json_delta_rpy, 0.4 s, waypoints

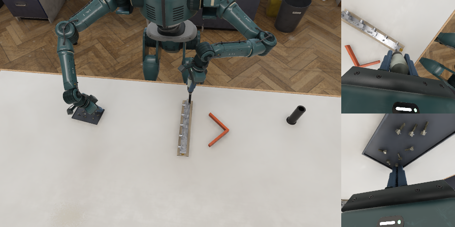R 488 -313 19, -28 25 -93, -67 -75 0, 3. L 409 149 178, 9 -24 -97, -94 -33 0, 32. Base. Camera 1078 169 1035, -51 -9 -86, -12 99 -3

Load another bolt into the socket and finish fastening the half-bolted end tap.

{"right": {"position": {"x": 1.5, "y": 9.0, "z": 20.3}, "rotation": {"roll": -1.0, "pitch": -1.4, "yaw": 2.4}, "grip": 0.00}, "left": {"position": {"x": 0.1, "y": -0.1, "z": -8.0}, "grip": 0.00}}
